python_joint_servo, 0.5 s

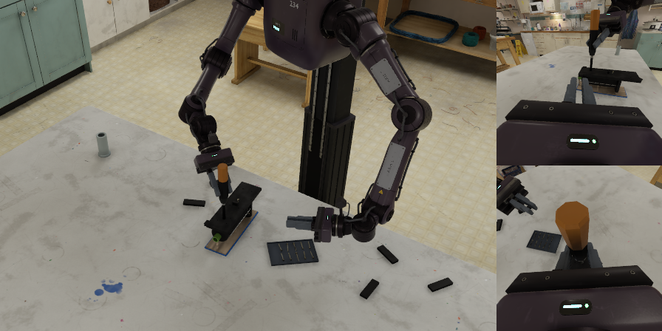R joints 30 5 -46 70 -46 -23 21, 510 170 204, 20 75 -63, 97 -26 0, 28. L joints 4 61 -64 61 47 61 -113, 414 367 167, 63 -77 -10, -77 -63 -10, 10. Torso joints 890. Base. Camera 1302 1258 1332, -50 -62 -61, -78 62 1
right.servo_j([0.532, 0.083, -0.795, 1.226, -0.807, -0.400, 0.373])
right.gripper.move(0.028)
left.servo_j([0.065, 1.063, -1.120, 1.057, 0.812, 1.070, -1.968])
left.gripper.move(0.010)
torso.move(0.890)
base.move(0.000, 0.000, 0.000)

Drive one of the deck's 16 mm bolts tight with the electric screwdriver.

right.servo_j([0.532, 0.080, -0.801, 1.214, -0.802, -0.403, 0.368])
right.gripper.move(0.000)
left.servo_j([0.065, 1.062, -1.120, 1.056, 0.811, 1.070, -1.967])
